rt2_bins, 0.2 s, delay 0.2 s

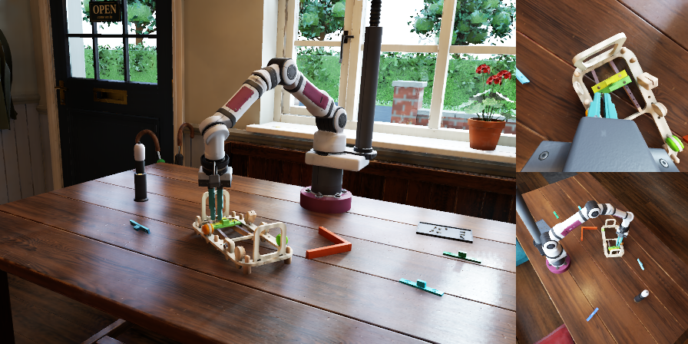R 438 -143 67, -23 -12 -96, -47 88 1, 6. Camera 1375 488 471, -85 -46 -24, -49 87 3

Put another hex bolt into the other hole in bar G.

0 128 128 128 128 128 128 255
